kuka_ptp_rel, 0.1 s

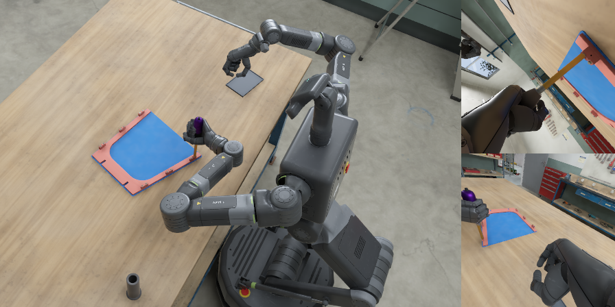R joints 78 79 -53 115 100 -66 21, 449 -277 192, -12 33 -94, 94 35 0, 0, tips 18 36 107, 18 58 108, 6 43 74, -10 40 66, -22 39 59. L joints 84 29 -96 131 -9 -88 -2, 508 42 159, 92 38 -10, -36 92 15, 0, tips 36 -63 103, 20 -36 71, 5 -34 71, -9 -30 66, -21 -29 65. Torso joints 189. Base. Camera 1 1078 1631, 17 -57 -80, -89 -43 12

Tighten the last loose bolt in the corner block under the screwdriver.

L: PTP_REL {A1 -0.07, A2 0.02, A3 -0.05, A4 -0.09, A5 -0.10, A6 0.10, A7 0.04}
